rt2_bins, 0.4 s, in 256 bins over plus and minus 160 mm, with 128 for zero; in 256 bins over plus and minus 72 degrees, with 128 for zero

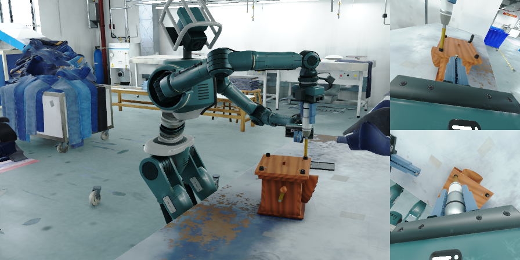R 586 -184 310, 4 4 -100, 77 -64 0, 31. L 529 -70 205, 9 -99 -9, -100 -9 0, 2. Base. Camera 816 -1626 623, -41 88 -24, 91 42 -2

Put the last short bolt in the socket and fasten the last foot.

0 128 128 135 128 128 128 255 128 128 128 128 128 128 244 128 128 128
